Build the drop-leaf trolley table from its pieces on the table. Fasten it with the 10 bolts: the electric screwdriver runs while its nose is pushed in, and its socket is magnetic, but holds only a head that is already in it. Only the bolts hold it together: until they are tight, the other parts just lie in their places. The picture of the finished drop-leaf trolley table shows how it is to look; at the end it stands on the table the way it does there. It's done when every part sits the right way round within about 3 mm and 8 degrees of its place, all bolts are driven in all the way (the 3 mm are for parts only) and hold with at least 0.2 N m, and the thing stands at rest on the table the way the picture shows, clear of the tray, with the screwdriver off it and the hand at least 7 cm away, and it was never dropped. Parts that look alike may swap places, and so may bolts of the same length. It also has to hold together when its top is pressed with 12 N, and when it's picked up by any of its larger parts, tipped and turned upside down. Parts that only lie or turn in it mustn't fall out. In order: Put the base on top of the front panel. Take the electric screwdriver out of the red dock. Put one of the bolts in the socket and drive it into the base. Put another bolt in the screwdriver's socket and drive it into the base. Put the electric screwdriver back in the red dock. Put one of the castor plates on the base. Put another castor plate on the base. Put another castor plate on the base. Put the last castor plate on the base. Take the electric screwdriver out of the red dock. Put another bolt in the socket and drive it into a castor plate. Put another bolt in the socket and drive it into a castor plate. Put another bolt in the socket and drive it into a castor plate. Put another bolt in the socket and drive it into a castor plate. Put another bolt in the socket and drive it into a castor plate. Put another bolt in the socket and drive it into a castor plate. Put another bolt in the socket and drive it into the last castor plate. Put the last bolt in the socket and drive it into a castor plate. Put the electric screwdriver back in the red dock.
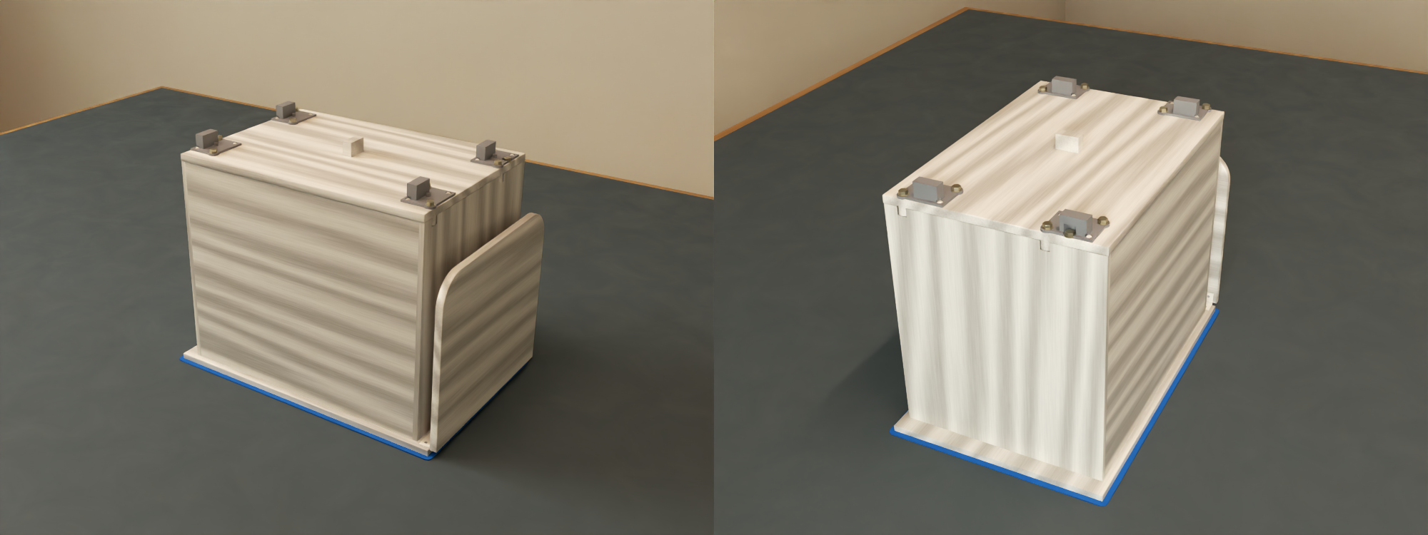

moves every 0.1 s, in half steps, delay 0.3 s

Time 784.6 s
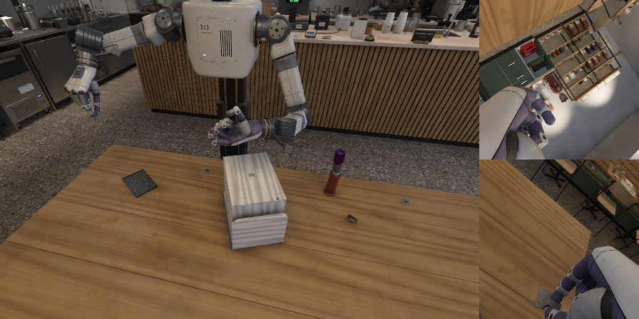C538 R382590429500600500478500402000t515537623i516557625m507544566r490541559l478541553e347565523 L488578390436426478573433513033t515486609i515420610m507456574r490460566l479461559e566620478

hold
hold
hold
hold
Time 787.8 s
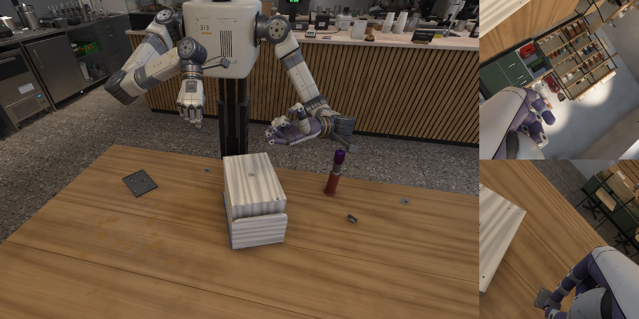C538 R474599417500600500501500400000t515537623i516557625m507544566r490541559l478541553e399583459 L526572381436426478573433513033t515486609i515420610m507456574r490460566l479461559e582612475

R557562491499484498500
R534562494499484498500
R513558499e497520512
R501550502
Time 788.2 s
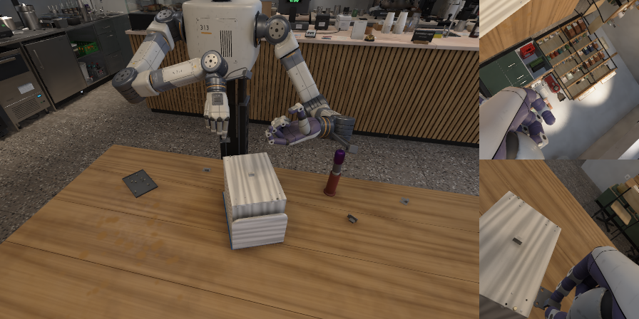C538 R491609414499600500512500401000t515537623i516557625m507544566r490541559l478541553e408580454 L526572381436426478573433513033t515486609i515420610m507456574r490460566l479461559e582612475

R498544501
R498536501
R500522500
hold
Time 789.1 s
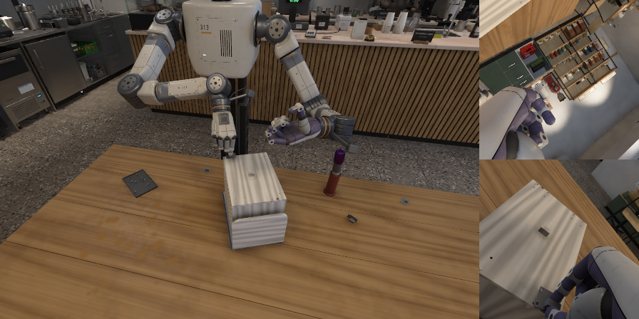C538 R493622414500600500516500401000t515537623i516557625m507544566r490541559l478541553e407585457 L526572381436426478573433513033t515486609i515420610m507456574r490460566l479461559e582612475

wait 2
R498502501497502497500
R498506501491508493500
R498512501488512492500
R498512501493508494500
R498510501497502497500
R500508500
R500506500
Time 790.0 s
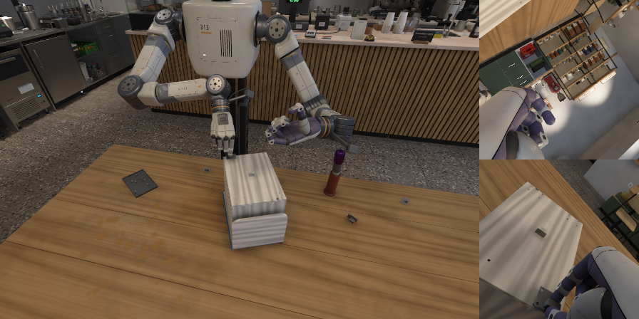C538 R493624414504600494511494401000t515537623i516557625m507544566r490541559l478541553e406588459 L526572381436426478573433513033t515486609i515420610m507456574r490460566l479461559e582612475

R499504498
R499504498
R500502500500496500500
R501502502
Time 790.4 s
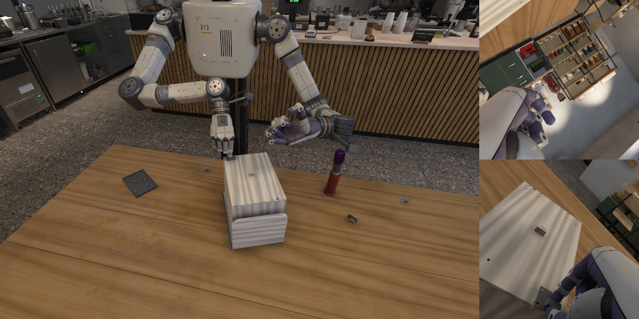C538 R493625414505600493511493401000t515537623i516556625m507544566r490541559l478541553e406589460 L526572381436426478573433513033t515486609i515420610m507456574r490460566l479461559e582612475

R498502501500496500500
R497502499500500500500
R501502497500506500500
R504502498500510500500
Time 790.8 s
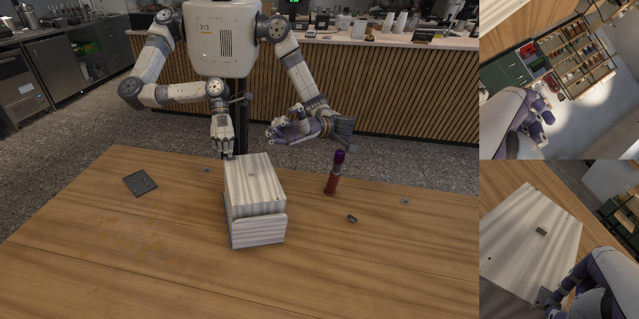C538 R493625414505600493513493401000t515537623i516557625m507544566r490541559l478541553e405589460 L526572381436426478573433513033t515486609i515420610m507456574r490460566l479461559e582612475

R501502502502508499500
hold
R498500501500498500500t500502500
R499500498500494500500
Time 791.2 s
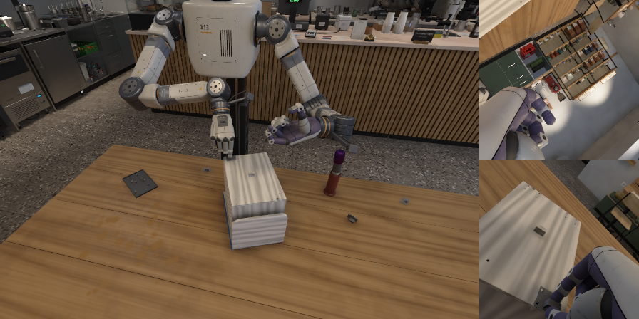C538 R493625414505600493508493401000t515538623i516555624m507544566r490541559l478541553e407589460 L526572381436426478573433513033t515486609i515420610m507456574r490460566l479461559e582612475

hold
Ri500498500
hold
Rt500502500
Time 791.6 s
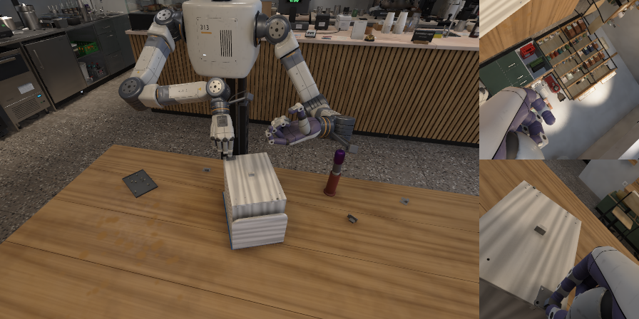C538 R493625414505600494510493401000t515539623i516554624m507544566r489541559l479541553e406589460 L526572381436426478573433513033t515486609i515420610m507456574r490460566l479461559e582612475

R500502500
Rt500503499i500498499
hold
Rt500503499
hold
hold
Rt500501500i500499500
R500500500t500500499i500499500
Rt500498500i500502500
Rt500497500i500503500
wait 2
Rt500498500i499503500
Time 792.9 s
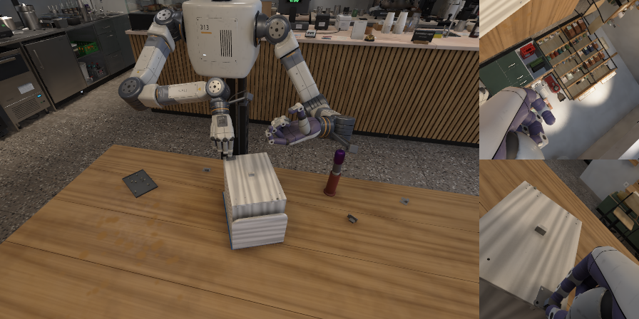C538 R493625414505600494510493401000t515538623i517555624m507544566r489541559l479541553e406589460 L526572381436426478573433513033t515486609i515420610m507456574r490460566l479461559e582612475

Rt500498500i499504500
Rt500498500i499502500
Rt500497501i500503501m500499503r500499503l500499503
R500494500t500497501m500498504r500499505l500499504
R500484500i500503501
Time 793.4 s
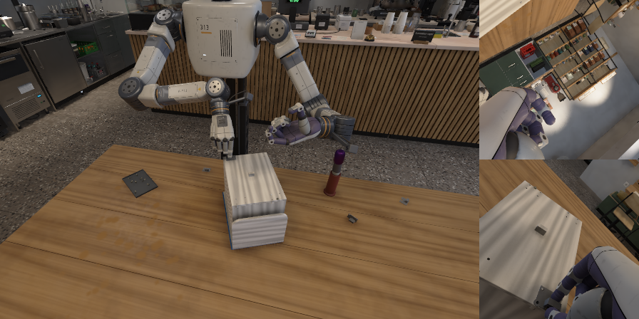C538 R493625414505600494510493401001t515535623i516559624m507544566r489541559l479541553e406589460 L526572381436426478573433513033t515486609i515420610m507456574r490460566l479461559e582612475

R502472499t500498500m500500502l500499502
R502462499t500498500m500500502r500500502l500499502
R500460500i499501500m500500502
R500464500m500500502r501500502l500500502
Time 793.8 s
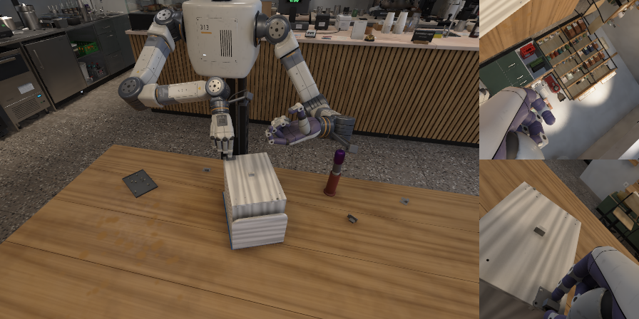C538 R492623414505600494510493401004t515533624i516562625m507542569r489540563l479540557e406588459 L526572381436426478573433513033t515486609i515420610m507456574r490460566l479461559e582612475

R500474500m500500502
hold
Rm500501502
hold
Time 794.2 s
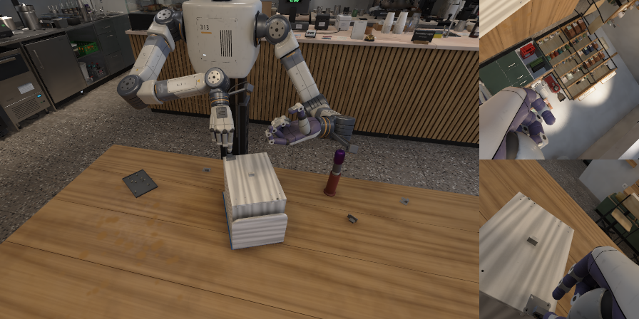C538 R493616414505600494510493401007t515531624i515563625m507542572r490540565l479539559e407586457 L526572381436426478573433513033t515486609i515420610m507456574r490460566l479461559e582612475

hold
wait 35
R500492500
R501476502
R501464502
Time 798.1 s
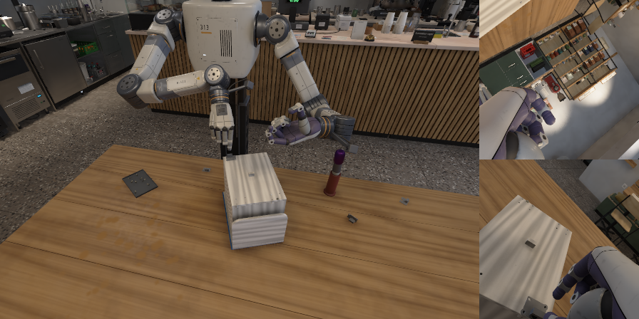C538 R493615414505600494510493401007t515531624i515563625m507543574r490540566l478539560e407586457 L526572381436426478573433513033t515486609i515420610m507456574r490460566l479461559e582612475

R500464500e503478486
R500472500
R500484500
hold
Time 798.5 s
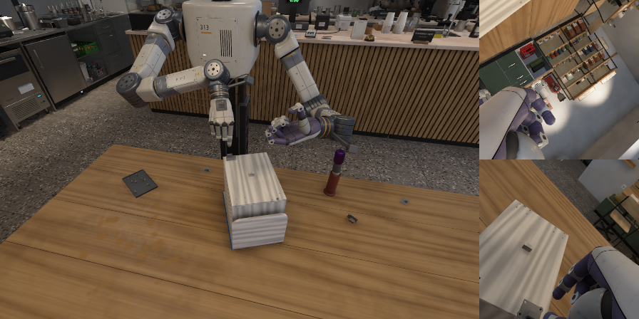C538 R493609414505600494510493401007t515531624i515563625m507543574r490540566l478539560e407583456 L526572381436426478573433513033t515486609i515420610m507456574r490460566l479461559e582612475

hold
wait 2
B500507500
B500522500
B500536500
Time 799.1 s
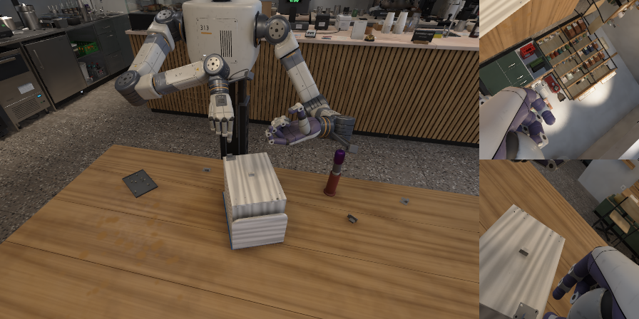C538 R493607414505600494510493401007t515531624i515563625m507543574r490540566l478539560e407582455 L526572381436426478573433513033t515486609i515420610m507456574r490460566l479461559e582612475

B500541500
B501536500
B501522500
R487500501
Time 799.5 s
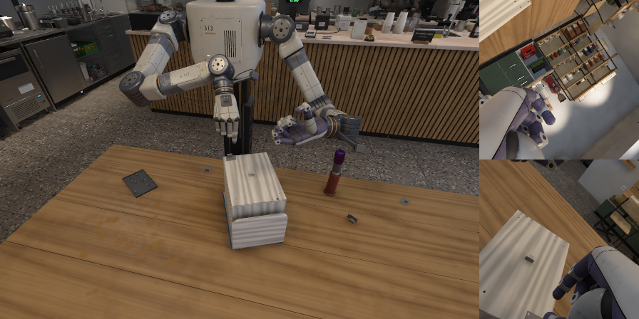C538 R502607412505600494510493401007t515531624i515563625m507543574r490540566l478539560e420582452 L536571379436426478573433513033t515486609i515420610m507456574r490460566l479461559e594612472

hold
hold
hold
hold
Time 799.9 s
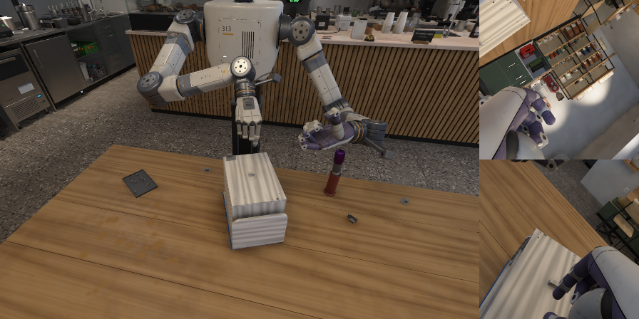C538 R512607410505600494510494401007t515531624i515563625m507543574r490540566l479539560e426582450 L545572376436426478573433513033t515486609i515420610m507456574r490460566l479461559e600612471

hold
hold
hold
hold
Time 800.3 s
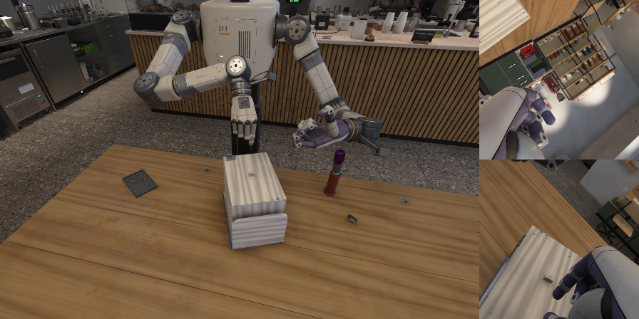C538 R511607410505600494511493401007t515531624i515563625m507543574r490540566l479539560e425582451 L545572377436426478573433513033t515486609i515420610m507456574r490460566l479461559e600612471

hold
hold
hold
R497500503500498500500
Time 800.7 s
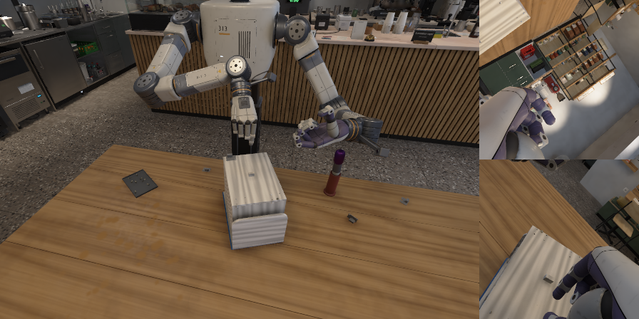C538 R510607410505600494510493401007t515531624i515563625m507543574r490540566l479539560e425582451 L544572377436426478573433513033t515486609i515420610m507456574r490460566l479461559e600612471

R492502508500492500500
R486504513500484500500
R479506518500476500500
R473508523498468501500
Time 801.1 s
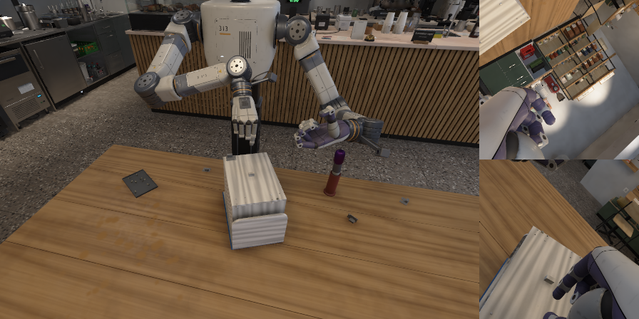C538 R510607410505600494512493401007t515531624i515563625m507543574r490540566l479539560e424582451 L544572377436426478573433513033t515486609i515420610m507456574r490460566l479461559e600612471

R468512527498462501500
R467514529501460502500
R468512527501460502500
R470512526500460500500
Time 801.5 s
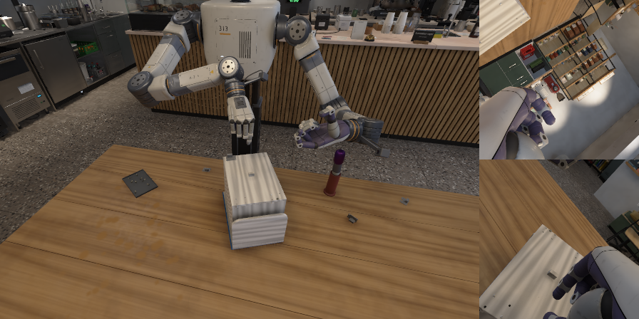C538 R506609414505600494529493405007t515531624i515563625m507543574r490540566l479539560e414582455 L544572377436426478573433513033t515486609i515420610m507456574r490460566l479461559e600612471

R470514526498458501500e438484533
R470516526500458500500
R470514526500458500500
R472516525500460500500
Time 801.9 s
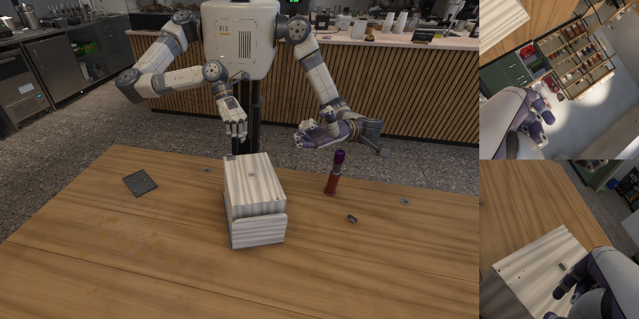C538 R500611420506600495555493417007t515531624i515563625m507543574r490540566l479539560e402580461 L544572377436426478573433513033t515486609i515420610m507456574r490460566l479461559e600612471

R472518525498460501500
R473520524501460502500
R473518523501460502500
R474520522500460500500
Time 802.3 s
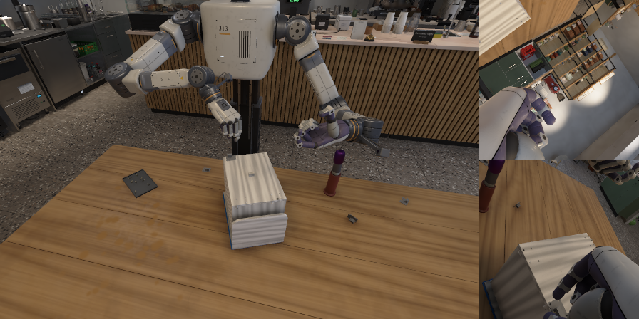C538 R494614425506600496576493436007t515531624i515563625m507543574r490540566l479539560e392577468 L544572377436426478573433513033t515486609i515420610m507456574r490460566l479461559e600612471

R476522521498458501500
R476522521498458501500
R476522519501458502500
R476524521501460502500
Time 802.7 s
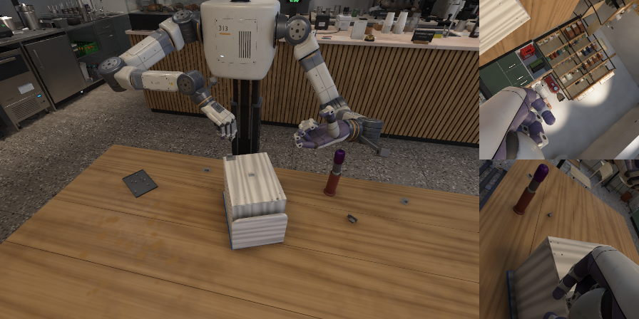C538 R489618430507600498591493460007t515531624i515563625m507543574r490540566l479539560e387574472 L544572377436426478573433513033t515486609i515420610m507456574r490460566l479461559e600612471

R476526521499460503500
R476526521498458501500
R478526520500458500500
R480528519501458502500
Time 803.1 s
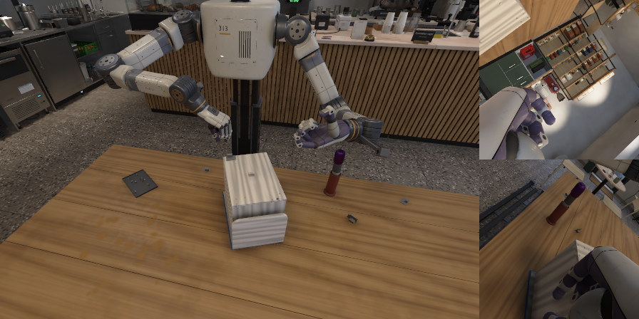C538 R484623435506600499599494487007t515531624i515563625m507543574r490540566l479539560e384573474 L544572377436426478573433513033t515486609i515420610m507456574r490460566l479461559e600612471

R480530519499458503500
R480530519499458503500e507504495
R479530518498460501500
R481530517500460500500
